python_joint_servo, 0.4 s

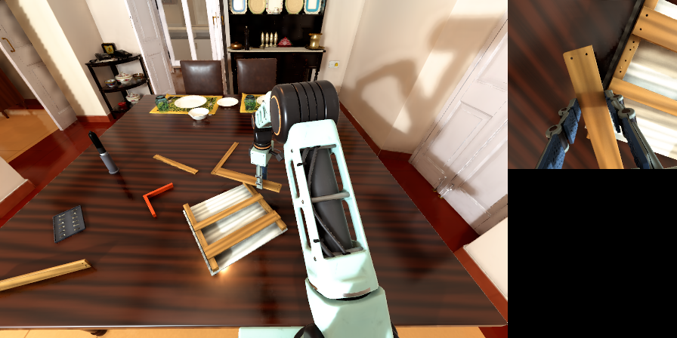R joints -12 45 -3 80 1 54 -59, 615 95 97, 2 -2 -100, -92 38 -3, 42. Torso joints 305. Base. Camera 4 134 690, 75 -1 -66, -1 -100 0
arm.servo_j([-0.209, 0.792, -0.058, 1.388, 0.022, 0.942, -1.026])
arm.gripper.move(0.042)
torso.move(0.305)
base.move(0.000, 0.000, 0.000)

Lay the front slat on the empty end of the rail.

arm.servo_j([-0.235, 0.860, 0.074, 1.255, -0.074, 1.016, -1.355])
arm.gripper.move(0.033)
